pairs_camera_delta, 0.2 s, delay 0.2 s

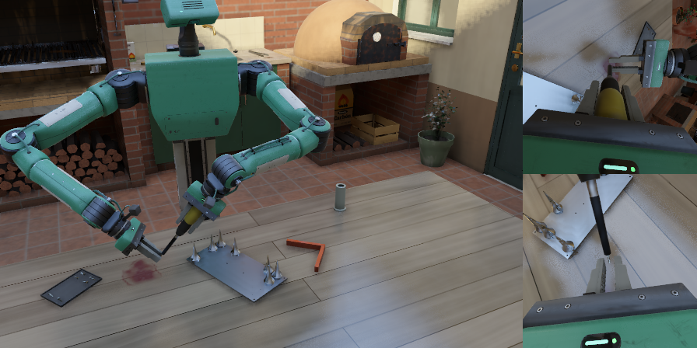R -308 241 1350, 72 63 28, -2 42 -91, 14. L -215 144 1305, -60 73 32, -78 -63 -2, 34. Base. Camera 1637, -2 -91 -42

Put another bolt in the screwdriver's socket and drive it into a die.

R: position x=-15 y=-7 z=-3 | L: position x=+23 y=-21 z=+4 rotation rx=+0.2 ry=+1.2 rz=-2.6 grip=-34 | base forward=+0 left=+0 turn_left=+0.0
